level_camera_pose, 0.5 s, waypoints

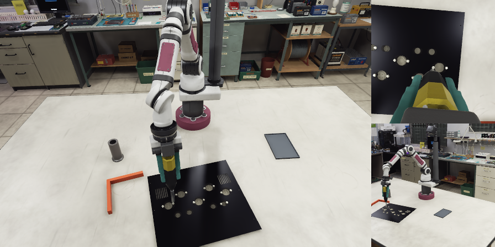R -63 529 423, 4 98 -19, -98 0 -22, 33. Camera 675, -2 62 78, 100 3 0
R484632356504598481402500478033

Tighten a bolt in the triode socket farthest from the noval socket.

R485629352504598482403500478000
